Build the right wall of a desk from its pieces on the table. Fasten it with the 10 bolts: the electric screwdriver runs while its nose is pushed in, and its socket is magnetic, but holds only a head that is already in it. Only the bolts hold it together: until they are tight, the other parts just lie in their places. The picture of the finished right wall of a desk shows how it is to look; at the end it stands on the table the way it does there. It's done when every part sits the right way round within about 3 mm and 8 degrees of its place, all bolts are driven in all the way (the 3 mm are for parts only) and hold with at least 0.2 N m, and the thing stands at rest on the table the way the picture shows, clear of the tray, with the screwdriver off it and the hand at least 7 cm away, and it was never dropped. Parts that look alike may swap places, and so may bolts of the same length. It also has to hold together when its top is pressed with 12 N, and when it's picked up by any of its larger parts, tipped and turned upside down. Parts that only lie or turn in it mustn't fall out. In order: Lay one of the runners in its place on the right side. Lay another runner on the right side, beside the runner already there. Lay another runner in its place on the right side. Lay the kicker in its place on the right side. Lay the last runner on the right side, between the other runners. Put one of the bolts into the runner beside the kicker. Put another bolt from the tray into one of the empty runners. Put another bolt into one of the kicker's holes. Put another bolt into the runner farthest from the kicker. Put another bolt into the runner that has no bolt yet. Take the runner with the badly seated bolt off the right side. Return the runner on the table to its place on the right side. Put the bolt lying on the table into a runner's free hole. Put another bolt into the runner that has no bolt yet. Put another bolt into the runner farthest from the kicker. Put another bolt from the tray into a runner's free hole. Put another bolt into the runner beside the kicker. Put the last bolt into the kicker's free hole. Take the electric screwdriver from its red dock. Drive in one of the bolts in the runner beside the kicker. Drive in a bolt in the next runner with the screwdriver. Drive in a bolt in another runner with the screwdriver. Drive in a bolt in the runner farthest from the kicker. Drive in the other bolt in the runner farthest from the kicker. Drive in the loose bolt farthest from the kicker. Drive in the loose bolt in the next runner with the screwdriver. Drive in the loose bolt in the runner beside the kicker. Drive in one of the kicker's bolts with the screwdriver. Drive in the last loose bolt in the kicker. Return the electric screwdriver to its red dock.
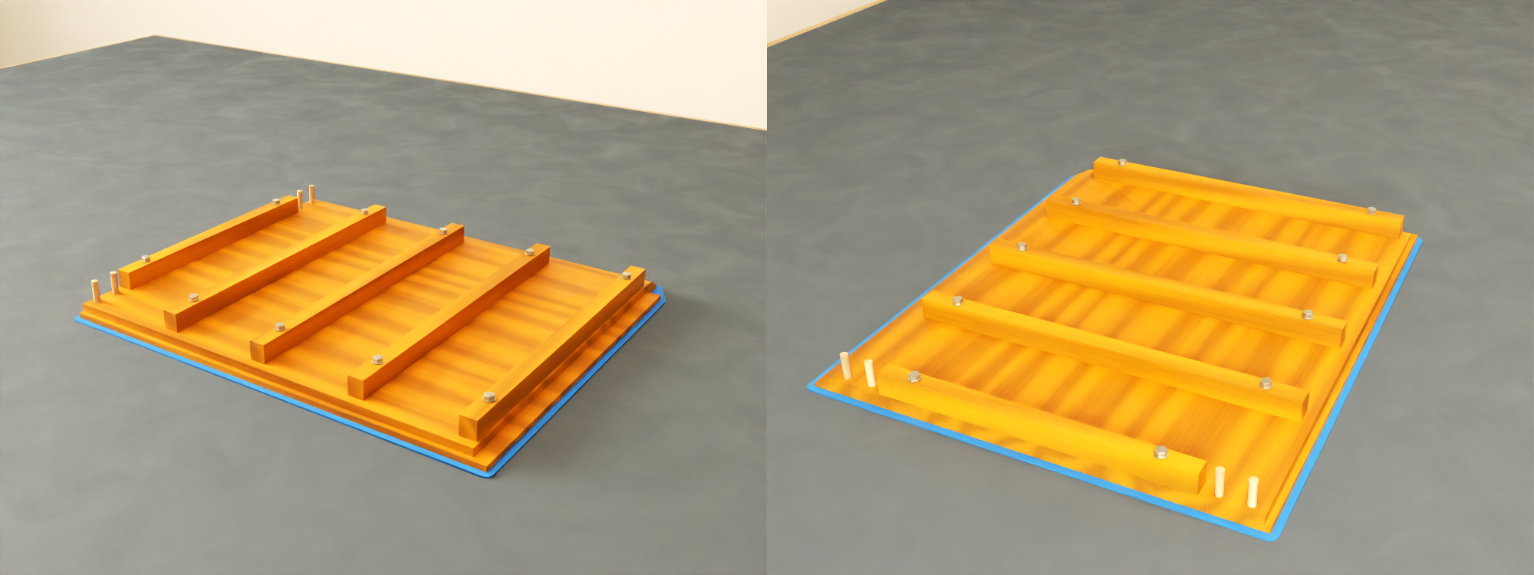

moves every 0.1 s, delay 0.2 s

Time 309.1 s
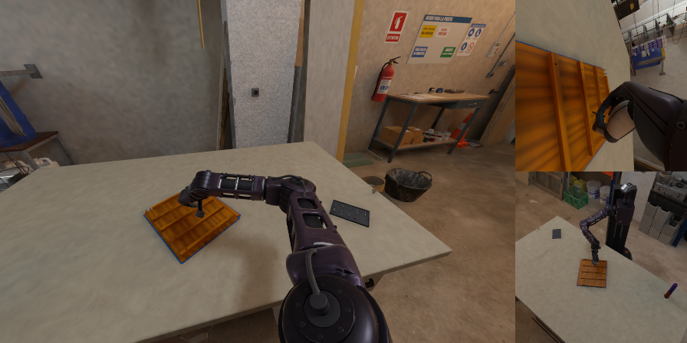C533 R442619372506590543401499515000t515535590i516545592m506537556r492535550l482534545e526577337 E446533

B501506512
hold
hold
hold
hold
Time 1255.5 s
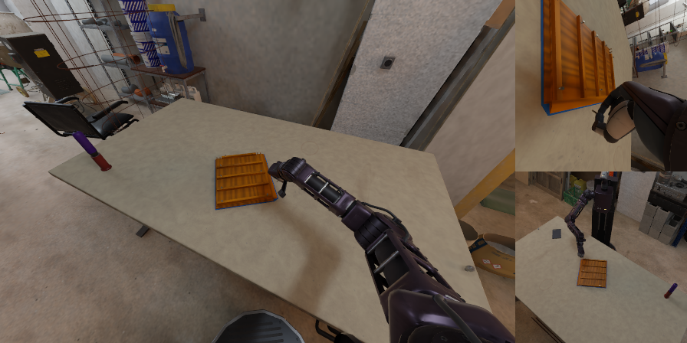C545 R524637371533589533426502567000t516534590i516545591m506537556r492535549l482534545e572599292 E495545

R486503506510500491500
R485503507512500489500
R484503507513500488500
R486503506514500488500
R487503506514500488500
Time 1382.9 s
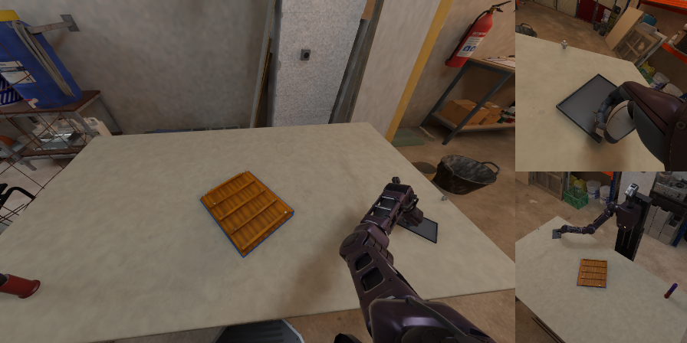C545 R641651336513595528589501454000t515534590i516545591m506537556r491535550l482535545e564610286 E495545

R486483507496490502500
R482487509495487502500
R480490510494484503500t500502499
R479491510494483503500
R478492510494483502500
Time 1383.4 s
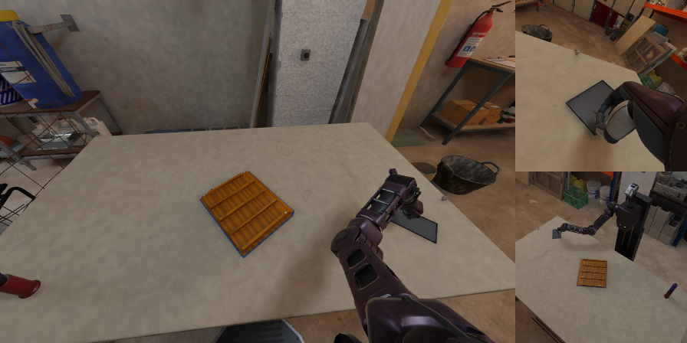C545 R634644339506597523596501470000t515534590i516545591m506537556r491535550l482535545e559609289 E495545

R477492511493483501500e488499505
R477492511493483501500e485495509
R476491511493483501500e484493510
R477490511494483501500e484492510
R477491511494483500500e484492510
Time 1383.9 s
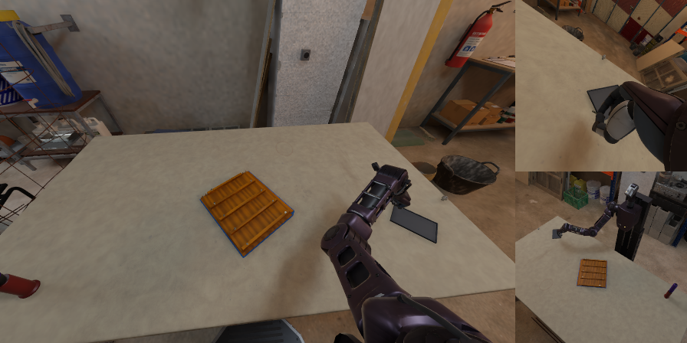C545 R622640345497599511600503502000t515534590i516545591m506537556r491535550l482535545e551608292 E495545

R478491511493483499500e484491510
R477491512493483499500e482488512
R476491513493483499500e482488511
R475489515493483498500
R475487515493483497500
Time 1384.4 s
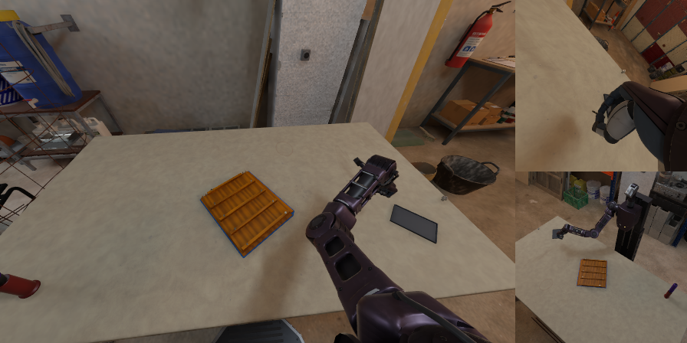C545 R610635351496600497594505533000t515534590i516545591m506537556r491535550l482535545e542603298 E495545

R474486515493483497500
R474485515494483497500e496498502
R474483515494483496500
R474483515494483495500
R473484516495483495500
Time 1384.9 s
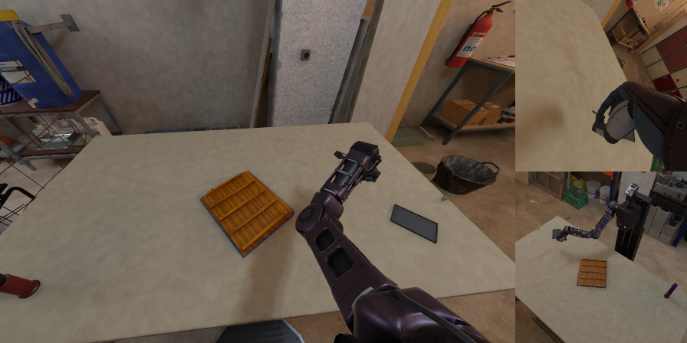C546 R597628360505599484579506561000t515534590i516545591m506537556r491535550l482535545e538600300 E495545

R472485515495483495500
R473485513495483495500
R473484513495483494500
R473484515496483494500
R474485515497484494500
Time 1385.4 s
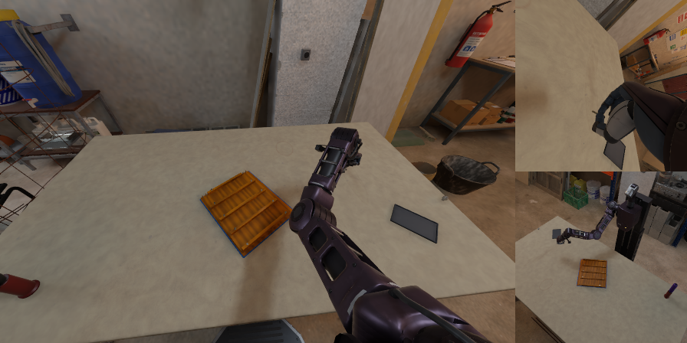C546 R583620368521595478557507582000t515534590i516545591m506537556r491535550l482535545e533596301 E495545

R477487514497486494500
R482489510498489496500
R488492507499492497500
R493495503500495498500
R496498501
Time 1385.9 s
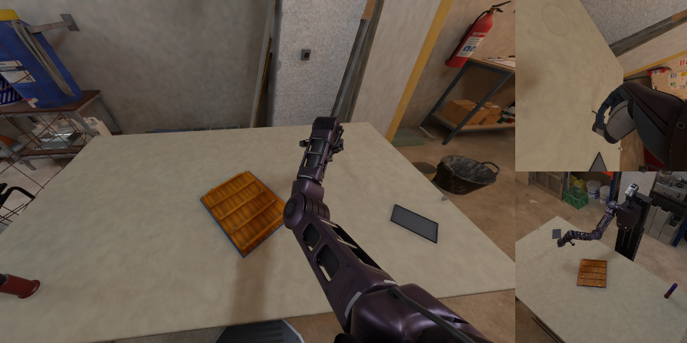C546 R572613376536591480535507594000t515534590i516545591m506537556r491535550l482535545e530593303 E495545

hold
hold
hold
hold
R499501499
R499507499e502508500
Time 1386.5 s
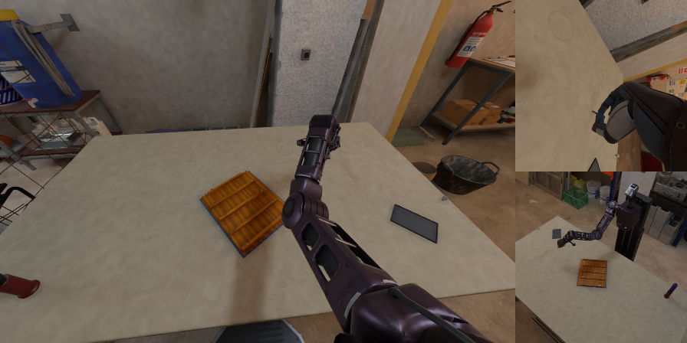C546 R571612377537591481532507595000t515534590i516545591m506537556r491535550l482535545e529593303 E495545

R499515499e502517500
R500522499e501523500
R500525499e500527500
R499529498e500531501
R499530499t499502499e499534501
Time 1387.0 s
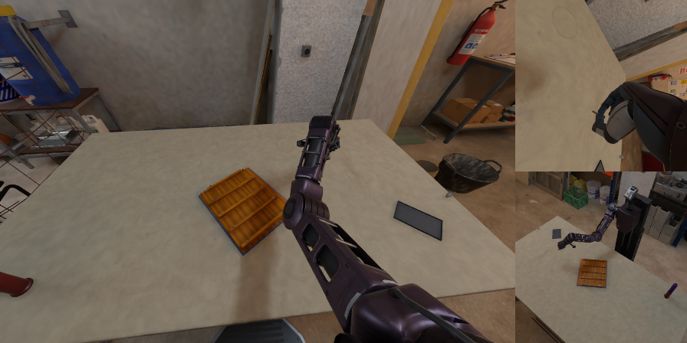C546 R571614377537591481532507595000t515534590i516545591m506537556r491535550l482535545e530593303 E495545

R499531499e499535503
R499528499e498534504
R500525499t500502499e498533505
R500518500e498528506
R499512500e497521506
